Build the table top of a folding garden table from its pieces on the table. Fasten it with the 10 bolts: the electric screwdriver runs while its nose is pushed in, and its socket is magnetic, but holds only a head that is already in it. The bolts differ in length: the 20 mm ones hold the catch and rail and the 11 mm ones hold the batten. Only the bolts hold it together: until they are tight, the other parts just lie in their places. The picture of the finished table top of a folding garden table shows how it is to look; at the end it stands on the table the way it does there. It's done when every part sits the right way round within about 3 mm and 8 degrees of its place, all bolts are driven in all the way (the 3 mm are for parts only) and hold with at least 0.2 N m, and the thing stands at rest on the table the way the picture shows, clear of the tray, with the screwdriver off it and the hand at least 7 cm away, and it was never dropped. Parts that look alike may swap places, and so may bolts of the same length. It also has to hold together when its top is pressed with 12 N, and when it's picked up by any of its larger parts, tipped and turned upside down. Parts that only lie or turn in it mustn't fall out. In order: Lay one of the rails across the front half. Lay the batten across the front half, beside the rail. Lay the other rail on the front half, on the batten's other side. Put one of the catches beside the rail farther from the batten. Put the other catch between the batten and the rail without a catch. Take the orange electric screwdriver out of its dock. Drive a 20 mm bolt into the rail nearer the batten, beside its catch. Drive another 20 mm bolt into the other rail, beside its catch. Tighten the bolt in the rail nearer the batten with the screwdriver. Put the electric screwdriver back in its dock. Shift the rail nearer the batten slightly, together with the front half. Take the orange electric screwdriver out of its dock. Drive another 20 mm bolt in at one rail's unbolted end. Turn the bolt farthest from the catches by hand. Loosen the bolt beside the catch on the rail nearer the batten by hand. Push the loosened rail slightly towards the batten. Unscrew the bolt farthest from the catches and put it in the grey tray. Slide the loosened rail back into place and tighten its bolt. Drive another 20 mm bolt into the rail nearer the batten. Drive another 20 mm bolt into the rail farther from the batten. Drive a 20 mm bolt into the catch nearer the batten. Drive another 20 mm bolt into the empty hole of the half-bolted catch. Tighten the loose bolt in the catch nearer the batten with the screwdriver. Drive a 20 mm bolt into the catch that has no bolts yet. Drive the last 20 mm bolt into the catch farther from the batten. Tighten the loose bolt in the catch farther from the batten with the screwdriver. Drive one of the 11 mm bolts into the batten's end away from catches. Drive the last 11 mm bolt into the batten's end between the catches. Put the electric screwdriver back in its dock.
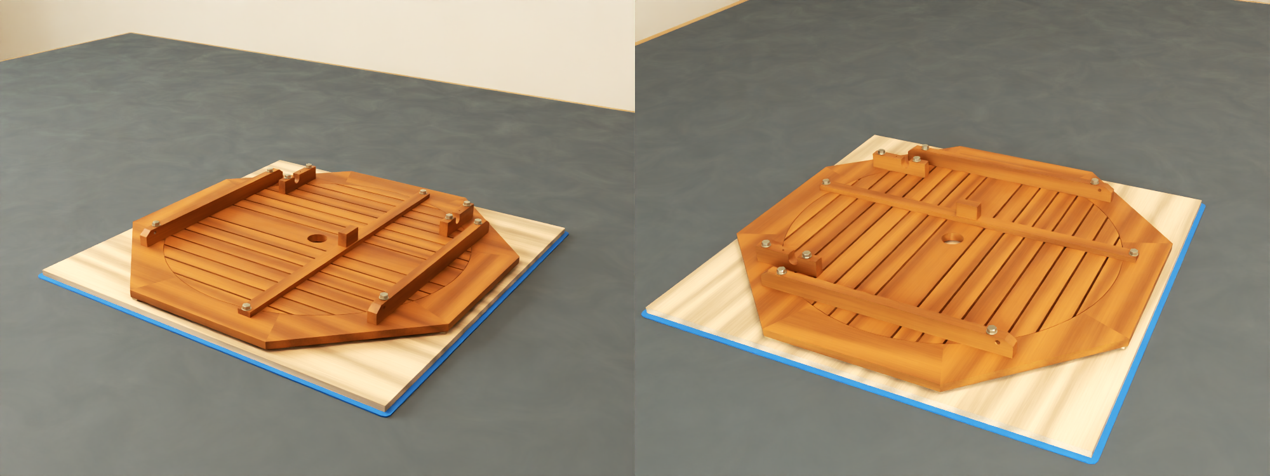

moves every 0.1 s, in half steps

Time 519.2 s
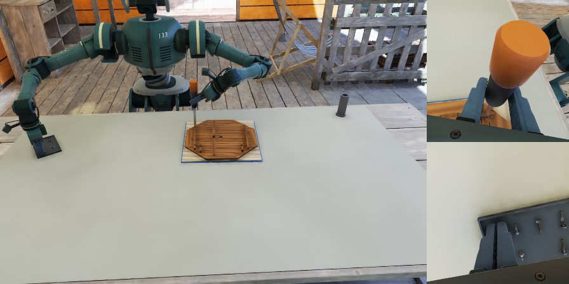C535 R318702526500600500444500583002e302636598 L475663569424560525530499595029e555646620

hold
hold
hold
hold
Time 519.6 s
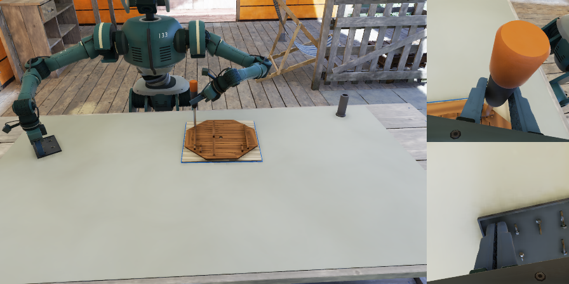C535 R318702526500600500444500583002e302636598 L475663569424560525530499595029e555646620

hold
hold
hold
hold
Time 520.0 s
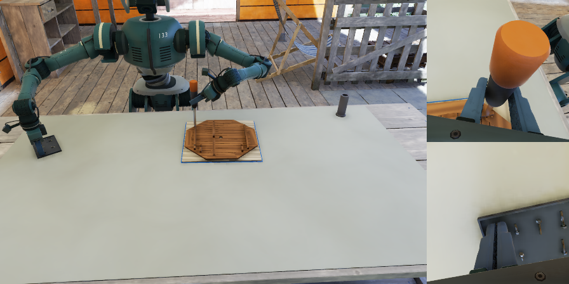C535 R318702526500600500444500583002e302636598 L475663569424560525530499595029e555646620

hold
hold
hold
hold
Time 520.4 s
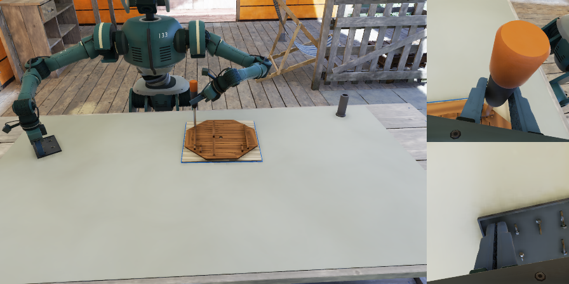C535 R318702526500600500444500583002e302636598 L475663569424560525530499595029e555646620

hold
hold
hold
hold
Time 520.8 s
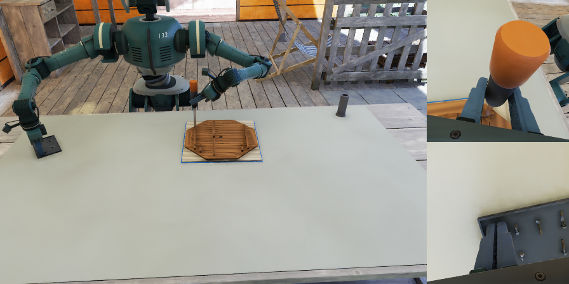C535 R318702526500600500444500583002e302636598 L475663569424560525530499595029e555646620

hold
hold
hold
hold
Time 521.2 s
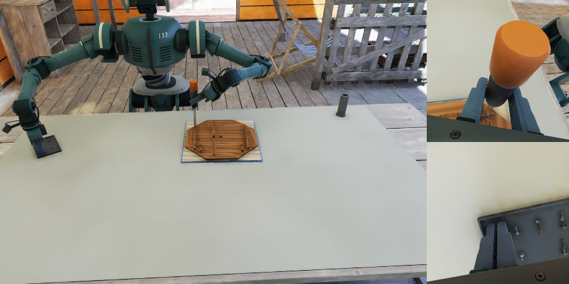C535 R318702526500600500444500583002e302636598 L475663569424560525530499595029e555646620

Le482540501
hold
L500510500
hold
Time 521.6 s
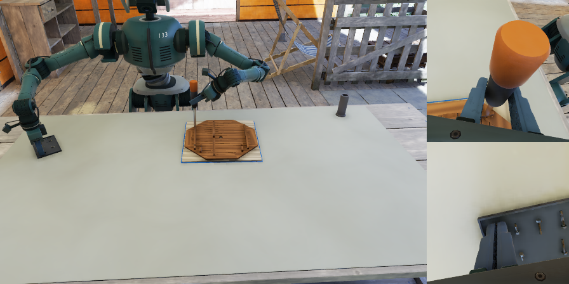C535 R318702526500600500444500583002e303636598 L475663569424560525530500595029e553651620

hold
L498508498
L500508498
hold
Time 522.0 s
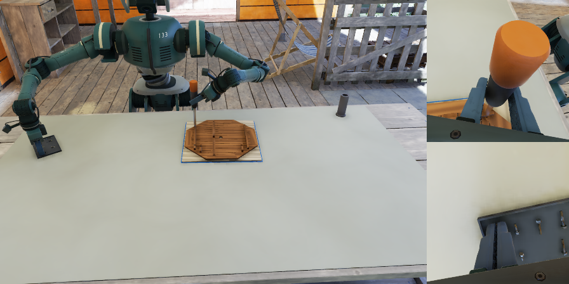C535 R318702526500600500444500583002e303636598 L475663569424560525530499595029e552651620

L502508500
L502508502
hold
L500508504
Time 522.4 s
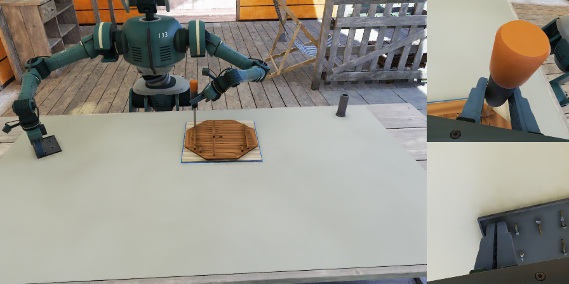C535 R318702526500600500444500583002e303636598 L475663569423559524530500595029e553651621

hold
L498508502
L496508502
hold
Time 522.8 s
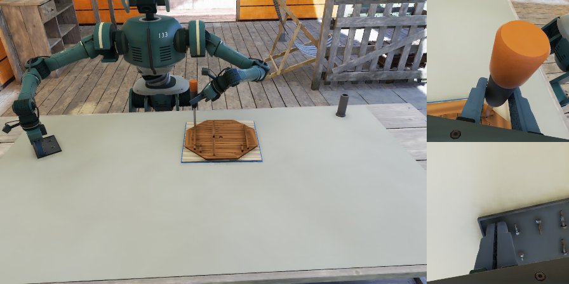C535 R318702526500600500444500583002e303636598 L475663569424560524530500595029e553650621

L498508500
L498508498
hold
L498508498
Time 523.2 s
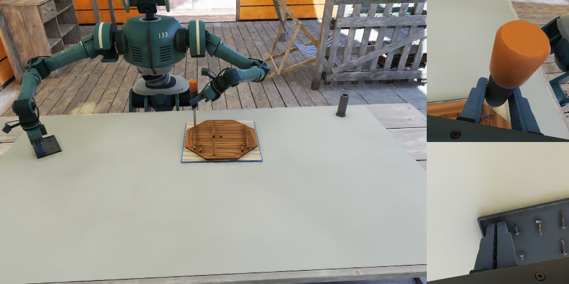C535 R318702526500600500444500583002e303636598 L475663569424560525530499595029e553651620

L500508498
hold
L500508500
L500508502
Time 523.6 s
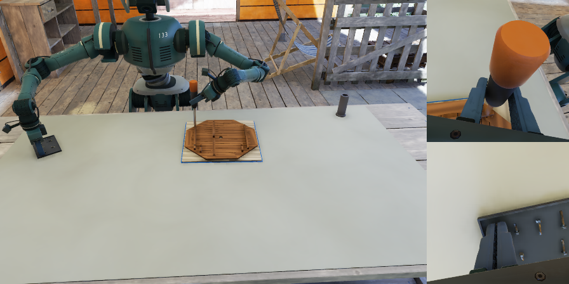C535 R318702526500600500444500583002e302636598 L475663569424560525530499595029e552651620

hold
hold
hold
hold
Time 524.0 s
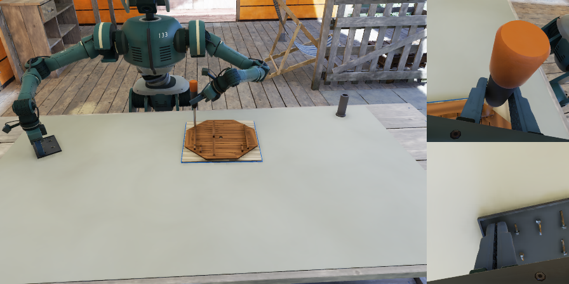C535 R318702526500600500444500583002e302636598 L475663569424560525530500595029e553651620

hold
hold
hold
hold
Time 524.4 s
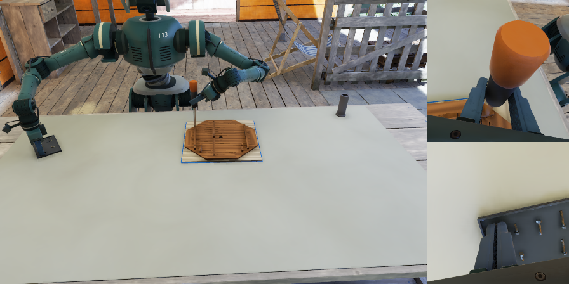C535 R318702526500600500444500583002e303636598 L475663569424560525530500595029e553651620

hold
hold
hold
hold
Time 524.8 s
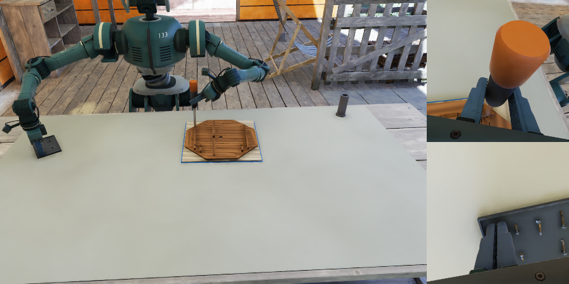C535 R318702526500600500444500583002e303636598 L475663569424560525530500595029e553651620

hold
hold
hold
hold
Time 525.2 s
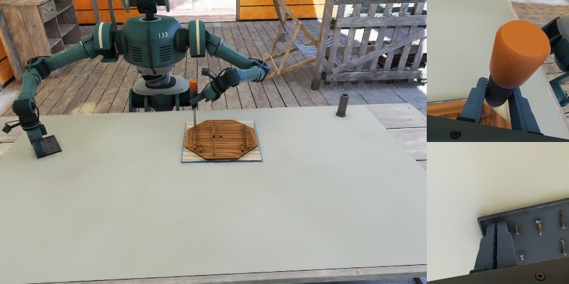C535 R318702526500600500444500583002e303636598 L475663569424560525530500595029e553651620

hold
hold
hold
hold
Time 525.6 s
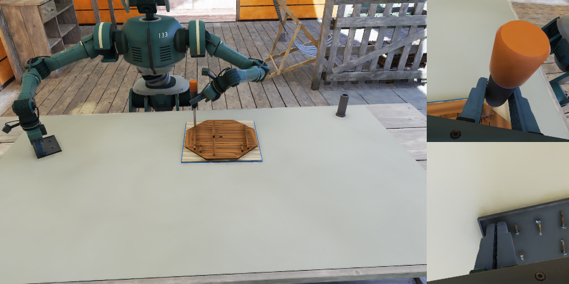C535 R318702526500600500444500583002e303636598 L475663569424560525530500595029e553651620

hold
hold
hold
hold
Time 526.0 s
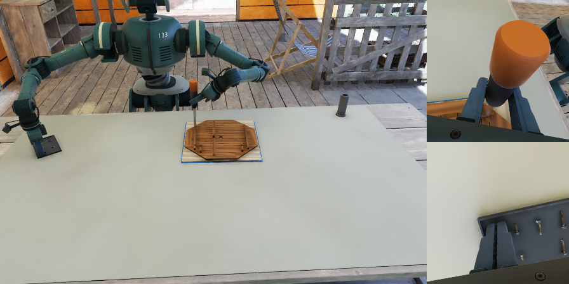C535 R318702526500600500444500583002e303636598 L475663569424560525530500595029e553651620

hold
hold
hold
hold
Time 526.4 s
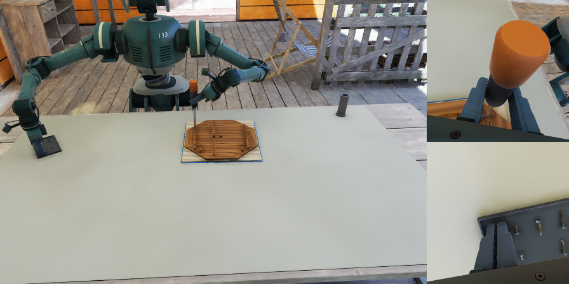C535 R318702526500600500444500583002e303636598 L475663569424560525530500595029e553651620

hold
hold
hold
hold
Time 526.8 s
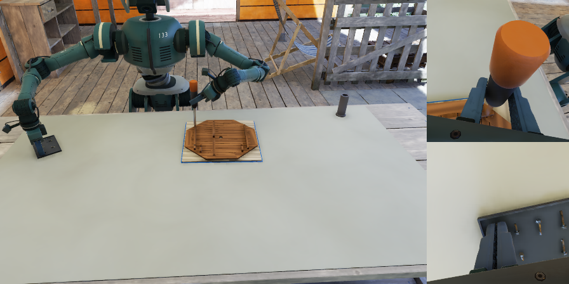C535 R318702526500600500444500583002e303636598 L475663569424560525530500595029e553651620

hold
hold
L500508498
L500508496
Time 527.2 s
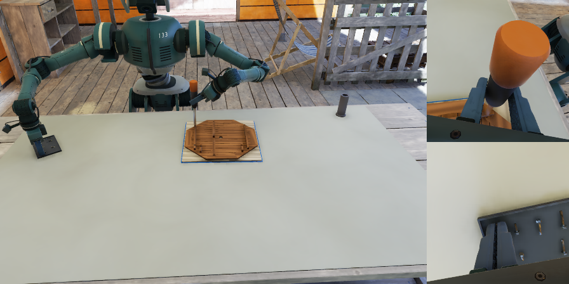C535 R318702526500600500444500583002e303636598 L475663569424560525530499595029e553651620

hold
L502508500
L504508502
hold
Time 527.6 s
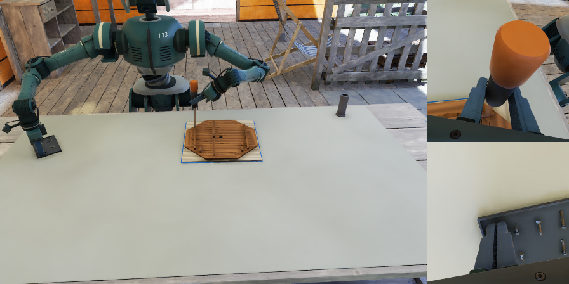C535 R318702526500600500444500583002e302636598 L476663569423559525530500595029e553651620

L500508504
hold
L498510504
L498508504
